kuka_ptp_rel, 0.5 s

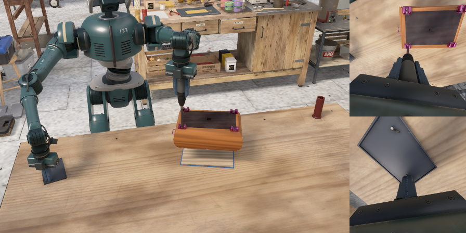R joints 68 32 -86 44 -98 71 -151, 586 -331 15, 0 0 -100, 27 96 0, 2. L joints 99 25 -75 49 83 -109 -9, 603 246 361, 0 0 -100, 54 84 0, 32. Torso joints 407. Base. Camera 1783 12 994, -84 15 -53, 19 98 -3

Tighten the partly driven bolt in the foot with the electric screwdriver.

R: GRIP(0.0)
L: PTP_REL {A1 -0.54, A2 0.24, A3 0.03, A4 0.49, A5 -0.11, A6 0.40, A7 0.19}
L: GRIP(0.0)
